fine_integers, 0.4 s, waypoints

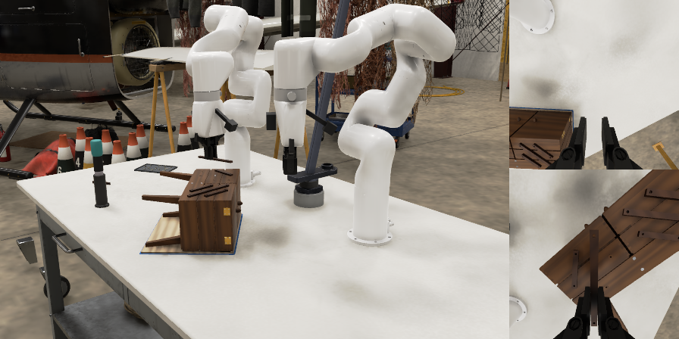R 344 -47 226, 0 5 -100, 98 21 1, 8. L 368 354 279, 0 -1 -100, 58 82 -1, 20. Camera 1191 1366 635, -56 -78 -27, -81 58 -2
34375,-4715,22591,-19549,-24183,-645,830,36810,35389,27922,9526,29897,-107,2000

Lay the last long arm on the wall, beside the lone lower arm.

33953,-5058,20630,-20887,-23460,-1,2,36768,35483,27974,9523,29914,-47,1947
